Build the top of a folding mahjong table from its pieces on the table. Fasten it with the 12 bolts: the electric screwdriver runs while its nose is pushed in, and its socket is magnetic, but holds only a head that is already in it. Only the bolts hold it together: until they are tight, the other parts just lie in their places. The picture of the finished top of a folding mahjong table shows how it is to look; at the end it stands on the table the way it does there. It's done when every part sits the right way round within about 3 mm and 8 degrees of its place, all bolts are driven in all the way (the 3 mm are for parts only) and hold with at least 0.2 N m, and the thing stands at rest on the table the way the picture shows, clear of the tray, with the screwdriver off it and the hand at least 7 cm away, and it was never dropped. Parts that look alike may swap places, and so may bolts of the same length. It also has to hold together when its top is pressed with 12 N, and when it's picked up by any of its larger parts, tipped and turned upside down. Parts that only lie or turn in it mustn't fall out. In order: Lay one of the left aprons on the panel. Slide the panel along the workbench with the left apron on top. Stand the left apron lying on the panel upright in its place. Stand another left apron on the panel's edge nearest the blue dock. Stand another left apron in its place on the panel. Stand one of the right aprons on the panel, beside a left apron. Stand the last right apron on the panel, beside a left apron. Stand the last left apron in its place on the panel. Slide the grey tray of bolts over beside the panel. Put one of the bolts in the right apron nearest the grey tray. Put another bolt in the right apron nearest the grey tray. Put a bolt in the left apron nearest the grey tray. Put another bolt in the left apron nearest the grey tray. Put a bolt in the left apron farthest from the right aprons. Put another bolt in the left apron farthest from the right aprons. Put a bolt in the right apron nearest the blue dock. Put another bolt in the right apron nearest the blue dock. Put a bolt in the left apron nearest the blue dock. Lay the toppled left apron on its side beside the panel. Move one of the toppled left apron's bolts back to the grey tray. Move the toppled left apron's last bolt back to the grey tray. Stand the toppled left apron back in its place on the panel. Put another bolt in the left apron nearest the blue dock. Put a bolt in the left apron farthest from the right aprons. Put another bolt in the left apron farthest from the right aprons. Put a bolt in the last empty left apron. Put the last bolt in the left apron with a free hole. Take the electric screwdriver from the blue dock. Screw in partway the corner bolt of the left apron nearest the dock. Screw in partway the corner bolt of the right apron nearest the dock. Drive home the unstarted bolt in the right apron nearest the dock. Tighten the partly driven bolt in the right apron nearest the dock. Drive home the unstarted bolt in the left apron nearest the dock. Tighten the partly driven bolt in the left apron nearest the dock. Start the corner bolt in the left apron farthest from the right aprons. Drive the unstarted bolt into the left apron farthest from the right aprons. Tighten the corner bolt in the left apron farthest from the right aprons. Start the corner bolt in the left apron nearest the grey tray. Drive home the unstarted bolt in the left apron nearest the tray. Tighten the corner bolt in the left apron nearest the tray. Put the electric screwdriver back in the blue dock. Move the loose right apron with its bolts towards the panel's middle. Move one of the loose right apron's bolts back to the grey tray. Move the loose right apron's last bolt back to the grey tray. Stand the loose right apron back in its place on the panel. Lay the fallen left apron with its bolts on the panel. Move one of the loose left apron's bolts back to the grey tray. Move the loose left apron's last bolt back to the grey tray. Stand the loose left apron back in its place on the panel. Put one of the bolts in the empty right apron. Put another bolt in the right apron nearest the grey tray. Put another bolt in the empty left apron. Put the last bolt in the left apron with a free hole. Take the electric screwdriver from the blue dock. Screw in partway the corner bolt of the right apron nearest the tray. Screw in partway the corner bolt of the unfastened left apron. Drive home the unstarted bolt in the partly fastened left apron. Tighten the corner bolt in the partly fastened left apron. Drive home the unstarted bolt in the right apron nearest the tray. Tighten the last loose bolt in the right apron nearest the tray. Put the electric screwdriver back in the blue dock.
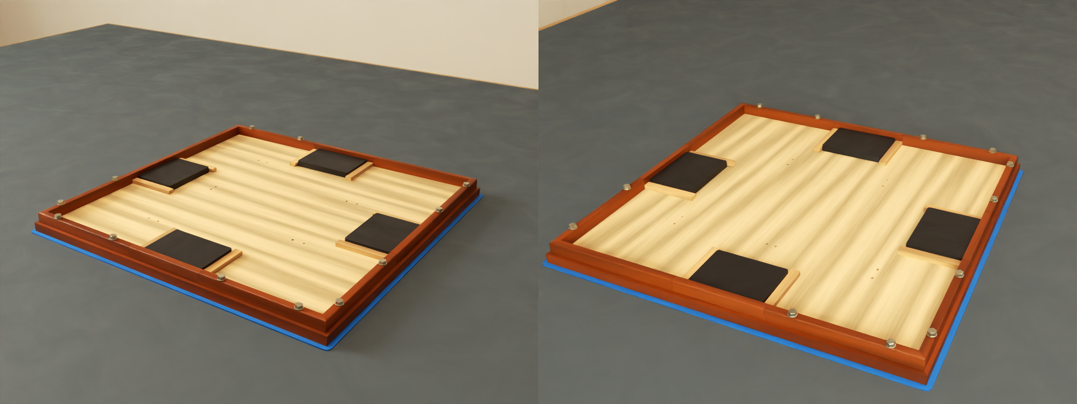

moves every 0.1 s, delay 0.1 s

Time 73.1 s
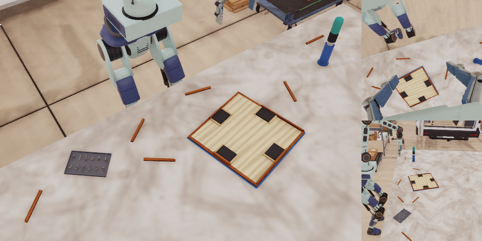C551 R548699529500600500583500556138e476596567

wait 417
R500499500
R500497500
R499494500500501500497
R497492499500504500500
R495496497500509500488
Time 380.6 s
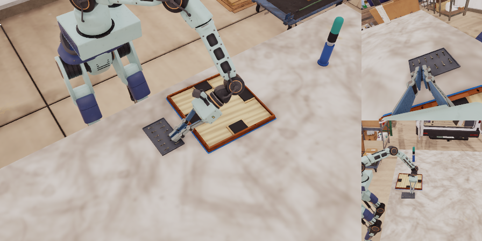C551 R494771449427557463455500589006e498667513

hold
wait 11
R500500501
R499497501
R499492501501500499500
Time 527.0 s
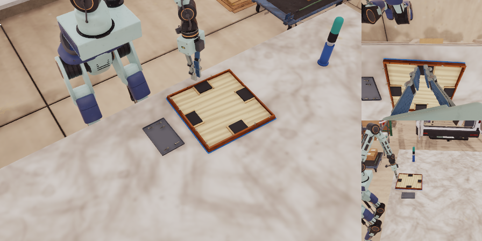C551 R512759516511599490562501579014e467611538

R470499468513477519503
R469500464512474523500
R469501461509472525500
R471502458506472526500
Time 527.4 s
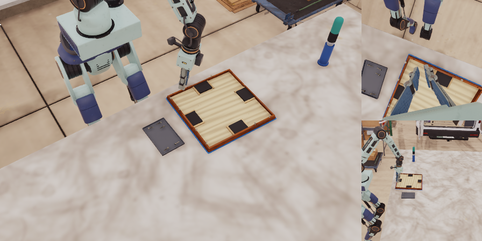C551 R498758500477597506525500597018e467617512

R473504456503471527504
R477505456500471528500
R480507455497471528500
R484509455494472526500
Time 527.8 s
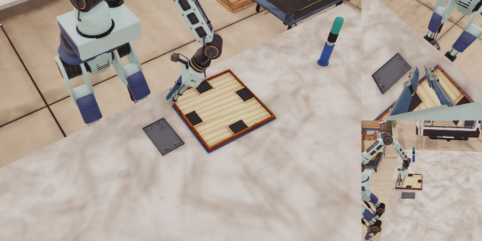C551 R489759483445583494488499599022e476629507

R487512457492474524500
R492514466492479518500
R496515476493484512505
R499512488495491506500
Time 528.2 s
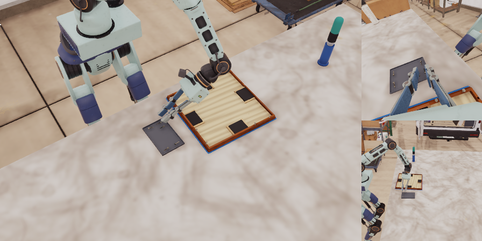C551 R483765466428560464454498589025e491649510

R501509496497496502500
hold
R500501500
R500500500500499500497
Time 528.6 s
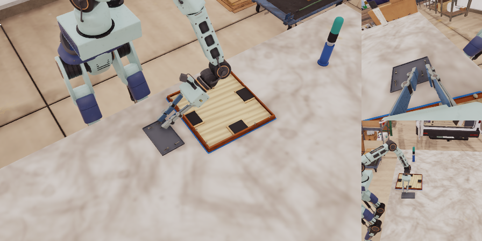C551 R483768465428557460451499587027e493652512

R500500500
R500501500500500500500
hold
R500500500
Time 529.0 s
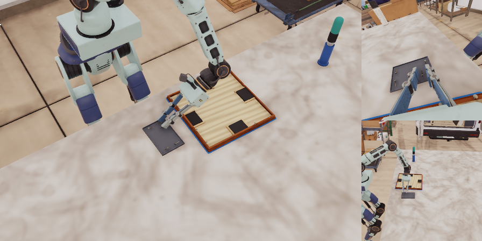C551 R483768465429557460451499587024e493652512

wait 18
R500501500500500500493
R500502499
R501504499500501500491
R501506499
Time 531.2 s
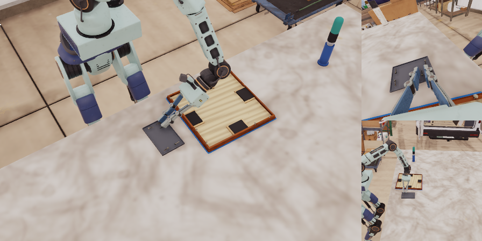C551 R484768465429557460451499587017e493652512

R501507499
R500505499
R500503499
hold
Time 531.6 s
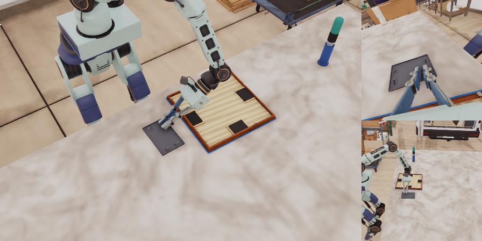C551 R484771464428557461451499587011e493655511

R500501500
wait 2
R500501500500500500495
R500501500500500500495
R500501500500500500495
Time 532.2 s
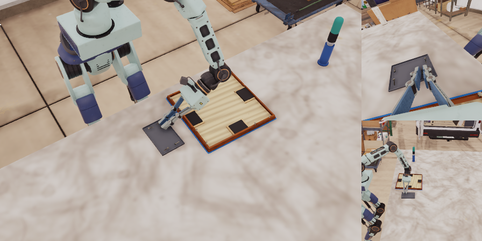C551 R484771464428557460452499587007e494655511

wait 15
R500500500
R500498500
R500494501
R501489503501501499500
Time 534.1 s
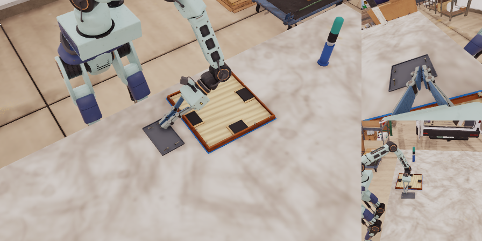C551 R484770464428557460451499587006e493654511

R503485507502504497500
R506482516503509492500
R510483528505515487500
R515485538506521482500
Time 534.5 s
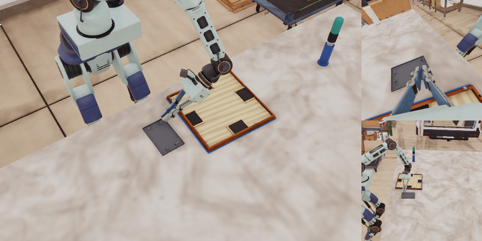C551 R486763472431567472463500593006e488644510

R520488545506525478500
R524490547505526476500
R527492547503527475500
R529494546500527475500
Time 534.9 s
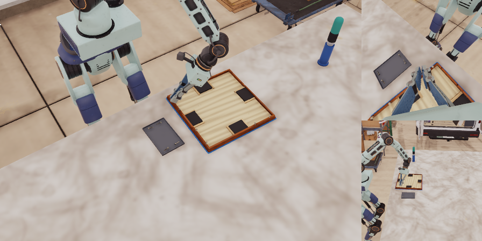C551 R495759489449586497494501600006e479632509

R532495545498526475500
R534496543496525476500
R536497541494525477500
R537498540492525479500
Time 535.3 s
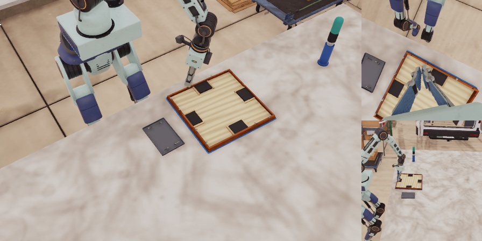C551 R510757510488599504536501593006e468616519

R537499537490524481500
R535500533489521483500e507493550
R533500530489519485500e509499553
R532501528489518487500
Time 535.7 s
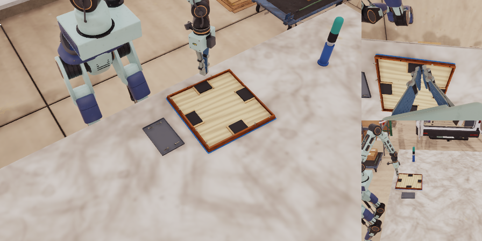C551 R525756524513598488565501576006e470613540

R532502527489517488500e512512568
R532503526488516489500
R530506522488515491500
R526510520489513493500
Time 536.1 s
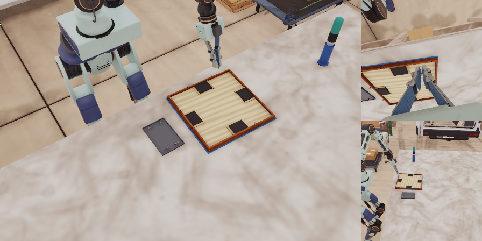C551 R537757534522593471580500561006e474617561

R517513512493508495500
R508514505496504497500
R503511500
R501508500
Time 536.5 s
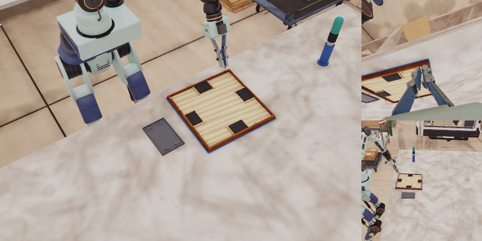C551 R544763539524588460586501552006e478630581

hold
hold
hold
R500500500
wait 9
R500501500
R500503501
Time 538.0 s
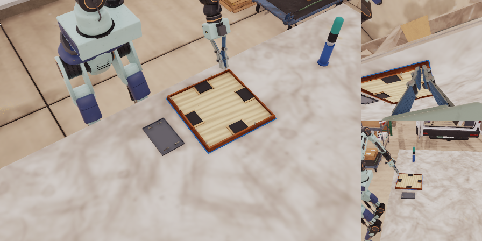C551 R544764539524588460586500552006e478630582

R500504501
hold
R500502500
R500502500
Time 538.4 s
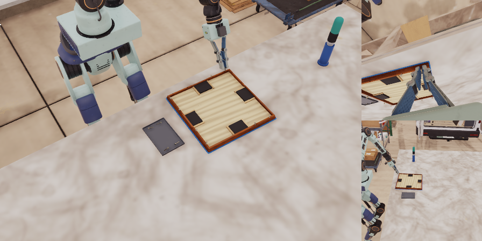C551 R544765539524588460586500552006e478631582

R500502500
R500502500
R500503500
R500504500
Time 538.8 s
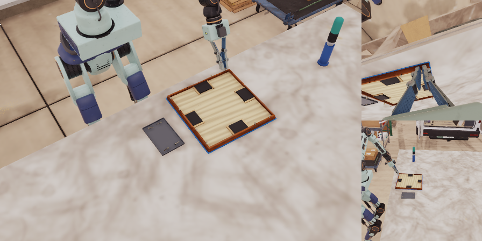C551 R544766539524588460586500552006e479632583

R500503500
hold
hold
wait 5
R500500500500500500504
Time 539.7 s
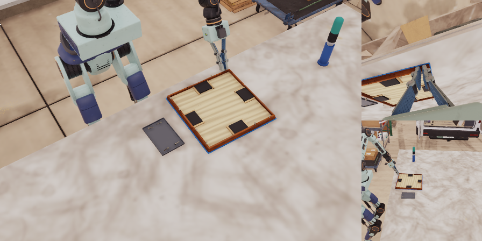C551 R544767539524588460586500552006e479633583

hold
hold
hold
hold
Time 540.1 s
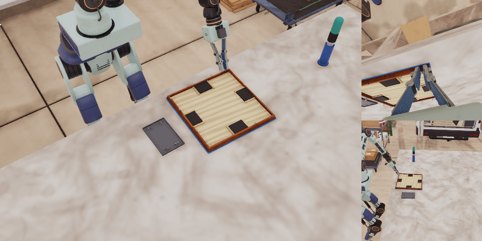C551 R544767539524588460586500552010e479633583

hold
hold
hold
hold
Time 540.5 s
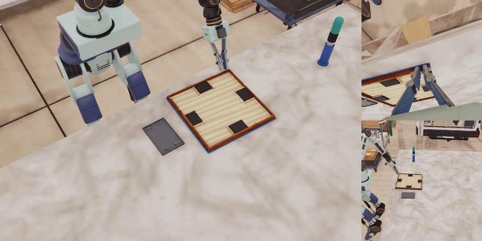C551 R544767539524588460586500552010e479633583

hold
hold
hold
hold
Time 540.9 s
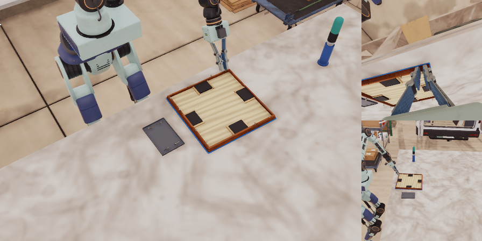C551 R544767539524588460586500552010e479633583

hold
hold
hold
hold
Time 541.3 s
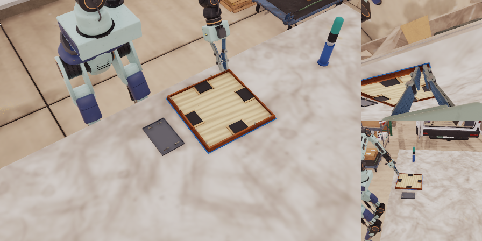C551 R544767539524588460586500552010e479633583

hold
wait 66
R500498500
R500494500
R498487498501498500500
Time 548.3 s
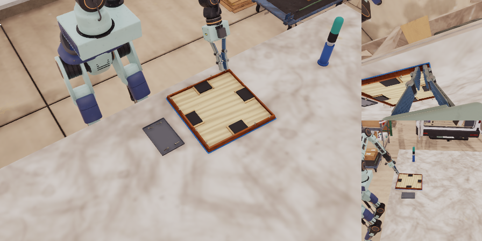C551 R544767539524588460586500552010e479633583

R495482494502496501504
R487480486506491503500
R480480478509486505503
R477484474510484507500
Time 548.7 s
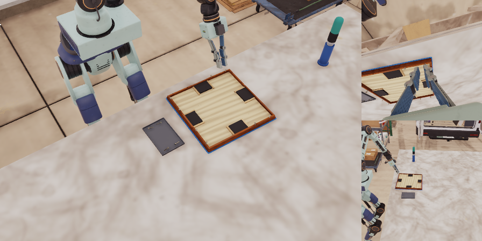C551 R540759535525591467580500560014e476624575

R478489476509484507500
R479492476509484508500e485483430
R478494475510484509500e484490433
R476496474510483510500
